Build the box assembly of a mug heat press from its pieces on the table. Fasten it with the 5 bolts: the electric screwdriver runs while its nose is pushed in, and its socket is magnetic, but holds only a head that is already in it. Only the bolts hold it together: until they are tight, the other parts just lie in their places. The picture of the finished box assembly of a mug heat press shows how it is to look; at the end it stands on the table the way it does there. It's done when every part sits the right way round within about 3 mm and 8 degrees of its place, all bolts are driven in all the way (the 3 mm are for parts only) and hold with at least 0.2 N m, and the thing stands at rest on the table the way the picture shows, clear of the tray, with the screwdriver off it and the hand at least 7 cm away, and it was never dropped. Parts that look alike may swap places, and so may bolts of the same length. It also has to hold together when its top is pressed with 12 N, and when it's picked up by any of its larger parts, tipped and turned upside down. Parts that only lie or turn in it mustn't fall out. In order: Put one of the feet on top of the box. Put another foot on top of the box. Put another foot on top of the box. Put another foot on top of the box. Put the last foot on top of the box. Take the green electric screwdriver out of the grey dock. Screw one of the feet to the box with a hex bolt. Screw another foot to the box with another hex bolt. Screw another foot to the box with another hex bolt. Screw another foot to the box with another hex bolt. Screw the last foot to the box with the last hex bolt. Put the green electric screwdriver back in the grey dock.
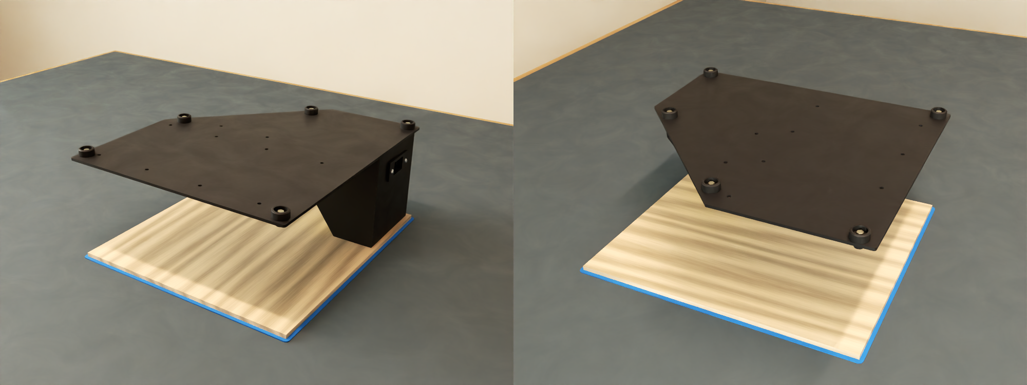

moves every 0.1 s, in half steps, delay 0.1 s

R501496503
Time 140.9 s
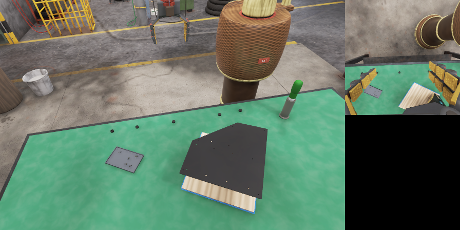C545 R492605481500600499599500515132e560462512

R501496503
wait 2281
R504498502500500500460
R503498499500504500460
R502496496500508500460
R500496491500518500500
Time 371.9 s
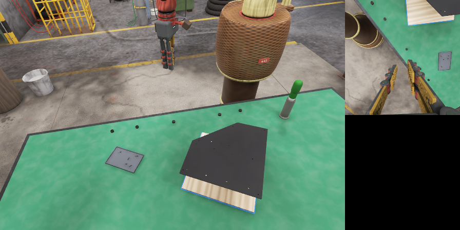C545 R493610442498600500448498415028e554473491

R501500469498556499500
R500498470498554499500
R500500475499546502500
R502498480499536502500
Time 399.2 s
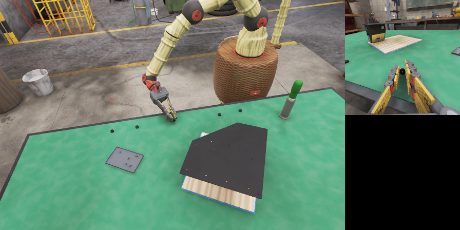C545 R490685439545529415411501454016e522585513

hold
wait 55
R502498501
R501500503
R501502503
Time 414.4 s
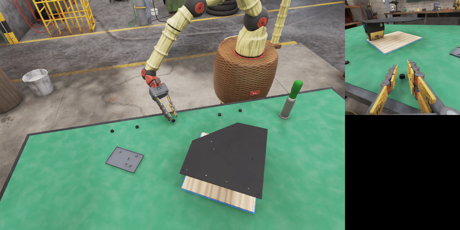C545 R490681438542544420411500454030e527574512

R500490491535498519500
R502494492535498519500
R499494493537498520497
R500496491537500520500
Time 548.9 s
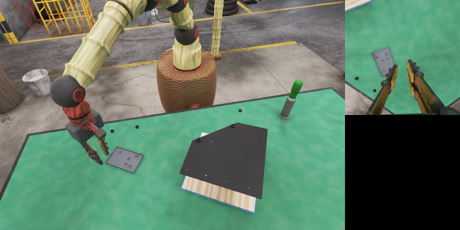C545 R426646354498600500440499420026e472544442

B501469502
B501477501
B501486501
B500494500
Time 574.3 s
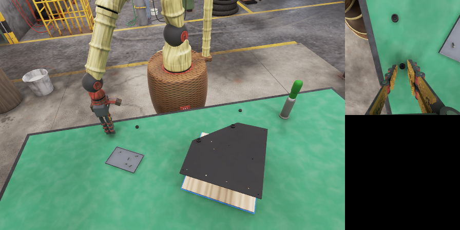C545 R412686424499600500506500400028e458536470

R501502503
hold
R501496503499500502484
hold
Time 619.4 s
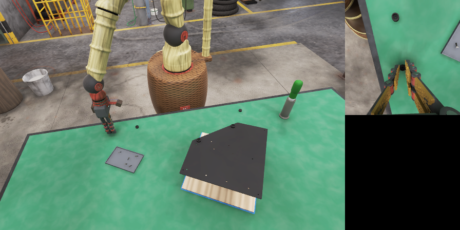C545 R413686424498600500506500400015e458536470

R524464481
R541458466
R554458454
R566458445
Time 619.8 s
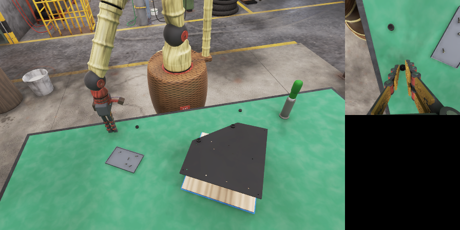C545 R420679418497600500506500400015e464532470

R574462440499500497500
R576462436
R577464435
R578466433
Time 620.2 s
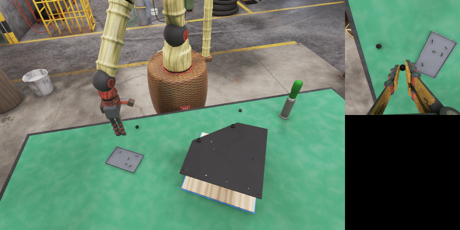C545 R435672405498600500506500400015e472529467

R578468433
R578468431
R579468434
R580466432
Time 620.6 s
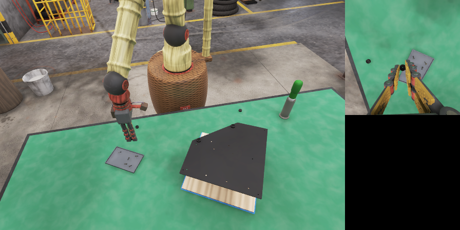C545 R451666391498600500506500400015e480528462

R580466432
R580466432
R578466433
R578468436
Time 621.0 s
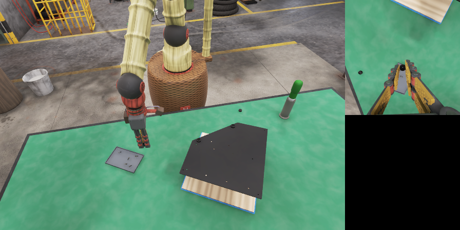C545 R467660377498600500506500400015e486528457

R579464438
R579464438
R578464436496500498500
R575468434
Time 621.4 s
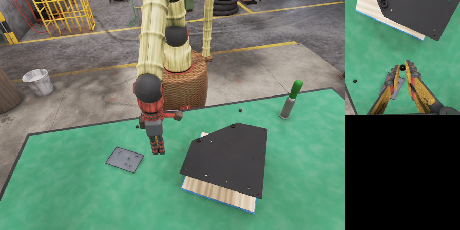C545 R483653363498600499506499400015e493530451

R572474435
R570486438499500497500
R564498446
R549510456
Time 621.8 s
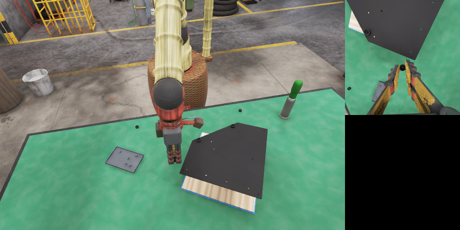C545 R497650350499600499506499400015e498534443

R534516471
R515514485
R504508497
hold
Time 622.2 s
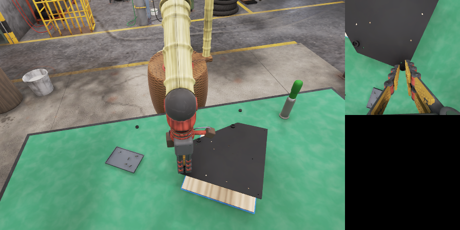C545 R501654346500600499506499400015e500537439

hold
hold
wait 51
R499498502
R499500502
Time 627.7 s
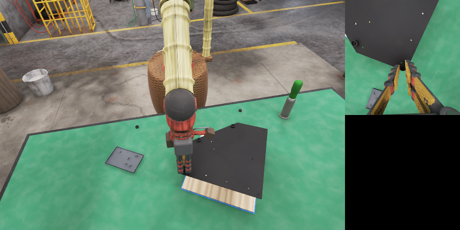C545 R501654346500600499506499400015e500537439

R498504504
R495508504
R494508506
R497504505500500500514
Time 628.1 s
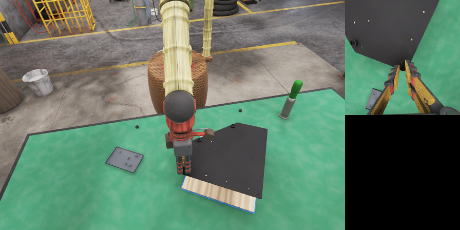C545 R501656346500600499506499400015e500538439

R498500504500500500510
hold
hold
hold
hold
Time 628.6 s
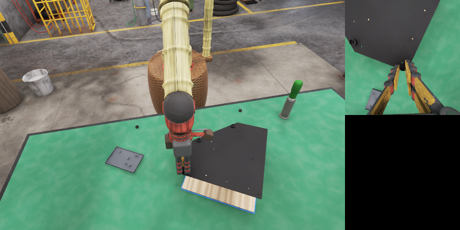C545 R500656347500600499506499400023e499538438

hold
hold
hold
hold
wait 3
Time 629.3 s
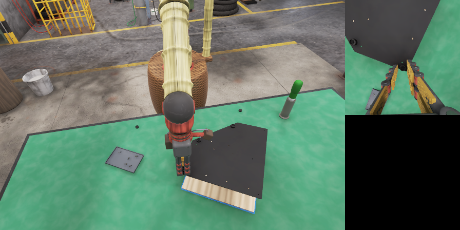C545 R500656347500600499506499400026e499538438

hold
hold
hold
hold
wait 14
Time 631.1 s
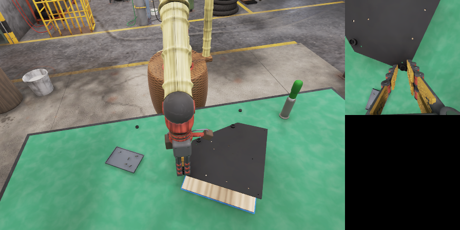C545 R500656347500600499506499400026e499538438

hold
hold
hold
hold
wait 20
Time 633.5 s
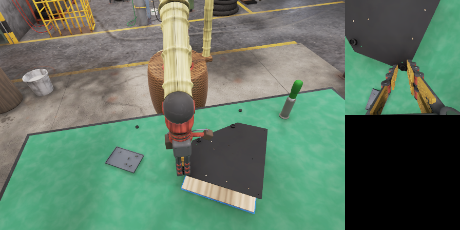C545 R500656347500600499506499400026e499538438

hold
hold
hold
hold
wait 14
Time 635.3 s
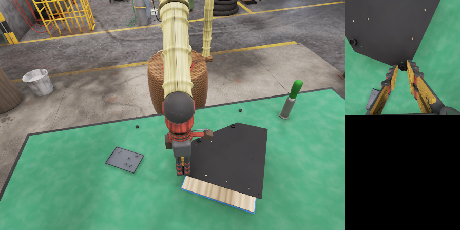C545 R500656347500600499506499400026e499538438

hold
hold
hold
hold
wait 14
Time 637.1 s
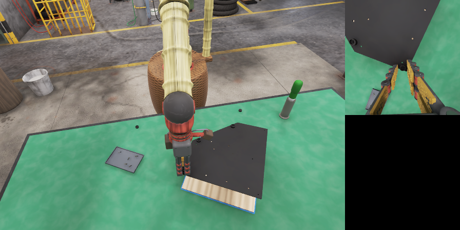C545 R500656347500600499506499400026e499538438

hold
hold
hold
hold
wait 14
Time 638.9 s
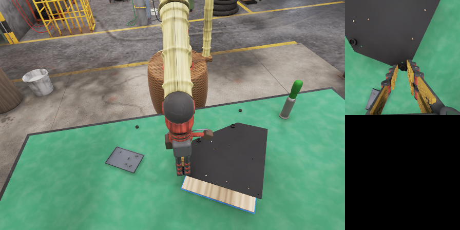C545 R500656347500600499506499400026e499538438

hold
hold
hold
hold
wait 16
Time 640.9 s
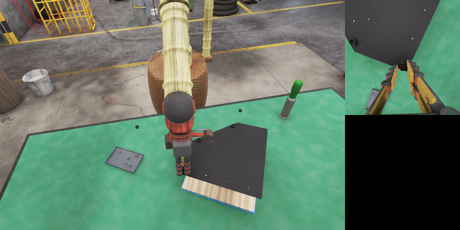C545 R500656347500600499506499400026e499538438

hold
hold
hold
hold
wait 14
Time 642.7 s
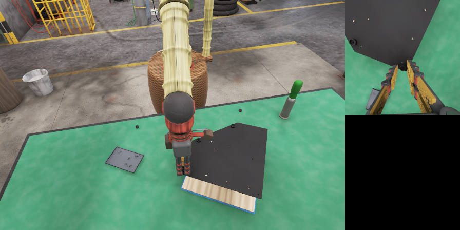C545 R500656347500600499506499400026e499538438

hold
hold
hold
hold
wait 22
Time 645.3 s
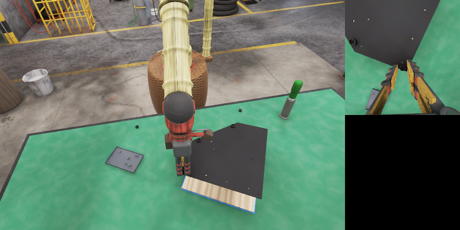C545 R500656347500600499506499400026e499538438

hold
hold
hold
hold
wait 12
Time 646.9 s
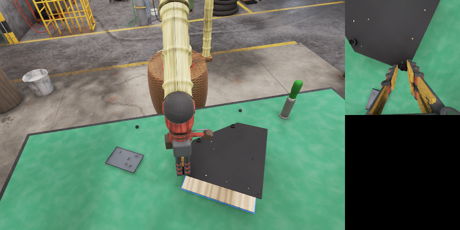C545 R500656347500600499506499400026e499538438

hold
hold
hold
hold
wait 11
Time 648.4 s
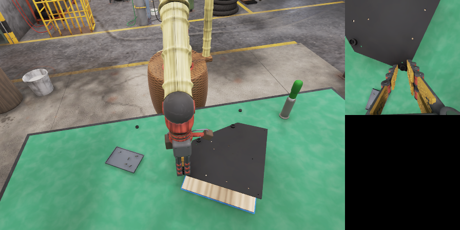C545 R500656347500600499506499400026e499538438

hold
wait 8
R501496503
R501490503
R500484504
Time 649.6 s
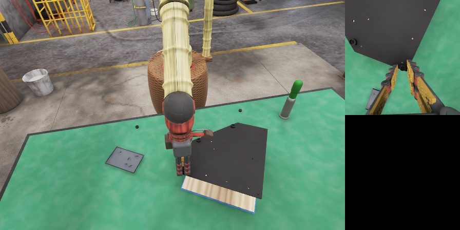C545 R500656347500600499506499400026e500538439

R493474512
R485468524500498500505
R472468544
R459476562500496500500
